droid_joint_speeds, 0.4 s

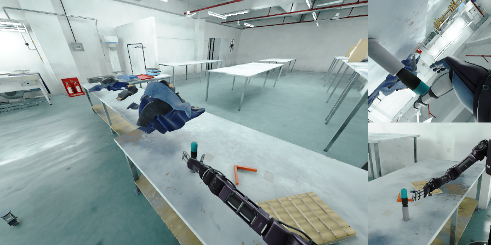R joints 34 30 -50 92 -9 -13 -39, 629 -54 168, 100 -8 -3, 8 100 -6, 81, tips 13 -10 103, 18 89 104, 4 90 105, -11 90 102, -23 85 87. Torso joints 666. Base. Head 0 30. Camera 141 -2 653, 87 0 -50, 0 -100 0

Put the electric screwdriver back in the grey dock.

[-0.15, 0.10, 0.04, 0.37, -0.03, -0.22, 0.00, 0.00, 0.000, 0.000, 0.000, 0.000, 0.000, 0.000, 0.000, 0.000, 0.000, 0.000, 0.000, 0.000, 0.000, 0.000, 0.000, 0.000, 0.000, 0.000, 0.000, 0.00, 0.00]
